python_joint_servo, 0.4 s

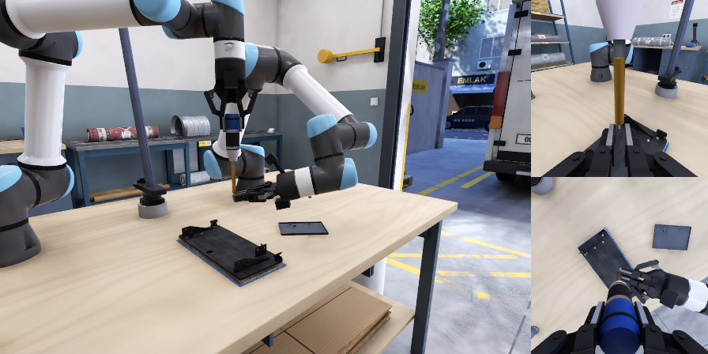R joints 39 12 76 89 89 75, 425 58 347, 0 1 -100, 58 82 1, 35. L joints 6 32 93 54 45 14, 445 74 152, -74 -63 -25, -65 76 0, 10. Camera 1067 -408 379, -72 66 -22, 67 74 0
right.servo_j([0.689, 0.218, 1.333, 1.561, 1.557, 1.306])
right.gripper.move(0.035)
left.servo_j([0.106, 0.552, 1.617, 0.948, 0.792, 0.249])
left.gripper.move(0.010)

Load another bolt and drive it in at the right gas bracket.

right.servo_j([0.687, 0.222, 1.280, 1.513, 1.557, 1.305])
right.gripper.move(0.026)
left.servo_j([0.097, 0.559, 1.597, 0.932, 0.800, 0.245])
